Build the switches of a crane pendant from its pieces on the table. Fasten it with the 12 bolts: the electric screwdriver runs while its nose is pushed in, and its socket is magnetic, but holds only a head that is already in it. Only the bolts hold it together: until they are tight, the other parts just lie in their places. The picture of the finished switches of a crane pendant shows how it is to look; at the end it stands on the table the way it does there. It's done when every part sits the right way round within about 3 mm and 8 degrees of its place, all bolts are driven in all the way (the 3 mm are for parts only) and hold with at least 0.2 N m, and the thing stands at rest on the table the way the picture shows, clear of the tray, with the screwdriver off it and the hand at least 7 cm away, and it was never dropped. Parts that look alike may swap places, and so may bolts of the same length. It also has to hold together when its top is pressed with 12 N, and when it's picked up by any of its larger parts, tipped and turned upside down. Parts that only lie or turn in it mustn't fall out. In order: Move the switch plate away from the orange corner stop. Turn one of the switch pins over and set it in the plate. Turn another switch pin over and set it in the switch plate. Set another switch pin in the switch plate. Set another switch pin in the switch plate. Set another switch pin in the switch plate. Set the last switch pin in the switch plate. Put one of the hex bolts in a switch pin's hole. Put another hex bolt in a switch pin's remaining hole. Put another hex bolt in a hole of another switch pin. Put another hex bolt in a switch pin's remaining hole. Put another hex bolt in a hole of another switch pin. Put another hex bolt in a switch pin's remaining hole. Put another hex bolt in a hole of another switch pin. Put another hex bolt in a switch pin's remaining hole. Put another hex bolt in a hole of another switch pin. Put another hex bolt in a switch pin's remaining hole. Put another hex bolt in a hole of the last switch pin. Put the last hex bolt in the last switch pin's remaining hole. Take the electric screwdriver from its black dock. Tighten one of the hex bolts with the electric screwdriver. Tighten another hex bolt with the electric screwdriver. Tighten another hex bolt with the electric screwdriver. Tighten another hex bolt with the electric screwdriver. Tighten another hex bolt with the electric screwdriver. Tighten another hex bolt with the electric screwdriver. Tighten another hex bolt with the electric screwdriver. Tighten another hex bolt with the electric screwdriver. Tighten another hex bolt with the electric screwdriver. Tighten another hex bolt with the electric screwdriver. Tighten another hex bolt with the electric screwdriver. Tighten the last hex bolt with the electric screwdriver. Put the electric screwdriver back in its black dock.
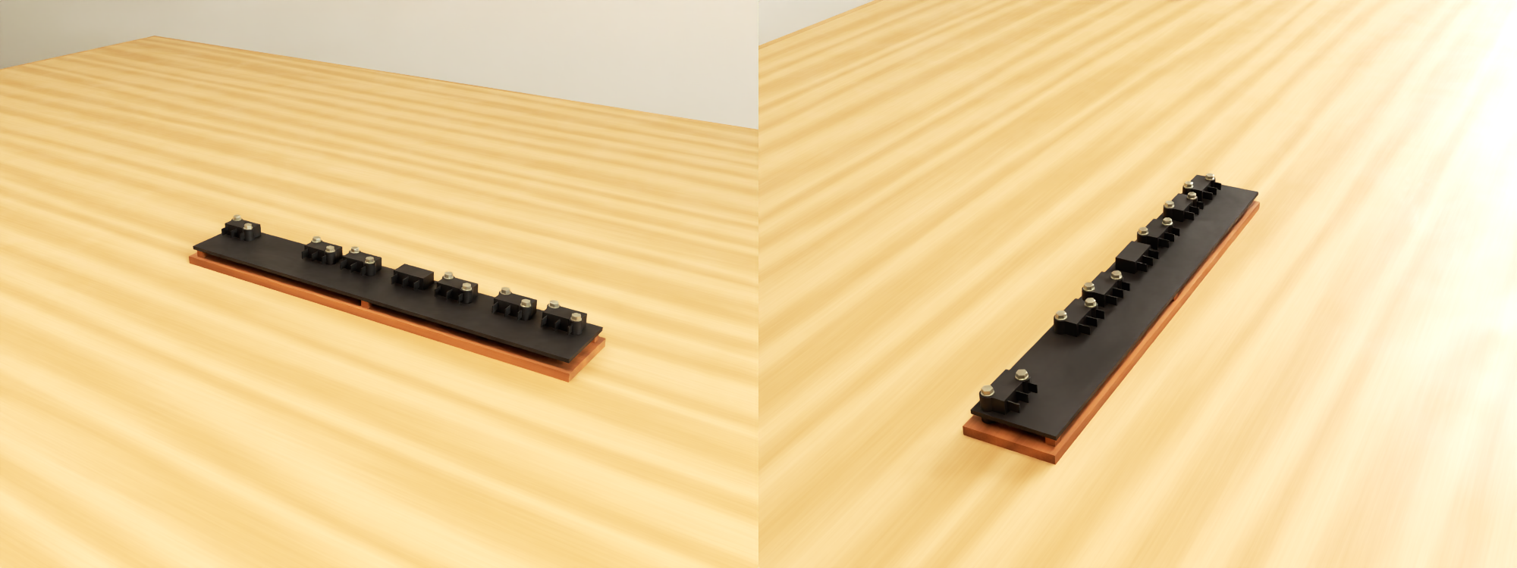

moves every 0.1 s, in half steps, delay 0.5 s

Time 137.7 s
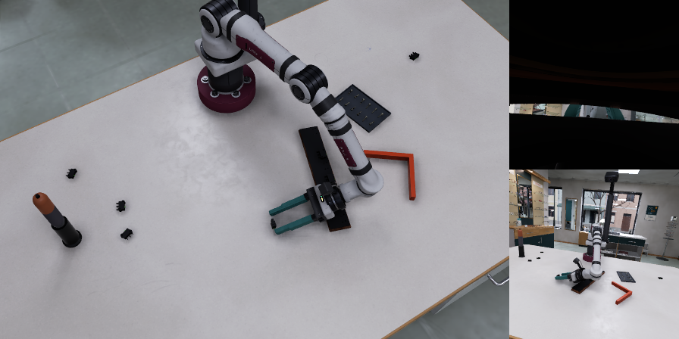C559 R508790383409535477523497403041

R498500500515500448500
R498500500515502448500
R498500500515502448500
R498502500515500448500
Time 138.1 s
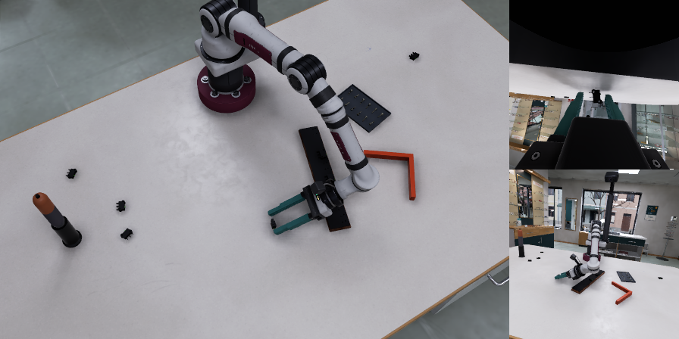C559 R508790383418554479523497403041

R498502500515500448500
R498502500515500448500
R500502500513500448500
R500502498514500450500
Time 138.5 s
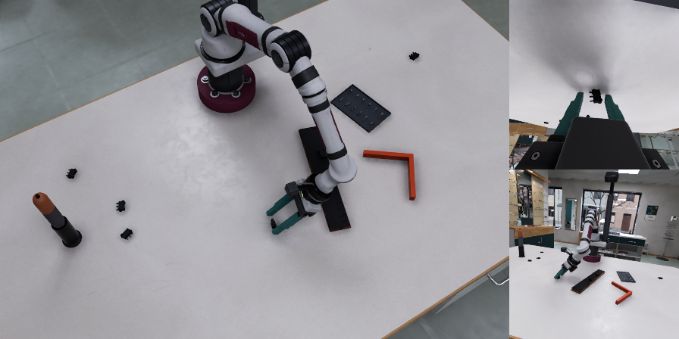C559 R506791382444582487522499402041

R500502498512500454500
R500502500512500454500
R500502502512500454500
R501502504512500454500
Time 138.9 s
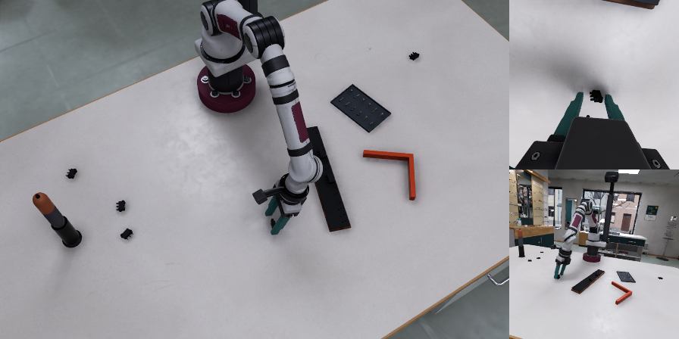C559 R506792382479598496522501402041

R502504502512500452500
R502502502514500450500
R502502502514498450500
R502502500511498455500
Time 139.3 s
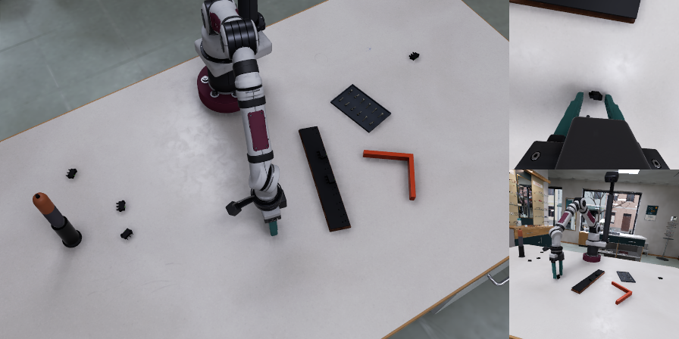C559 R505792382513599505523502403041

R502502500508500463497
R500502500507502474496
R500504500504500483508
R500502500503500487500
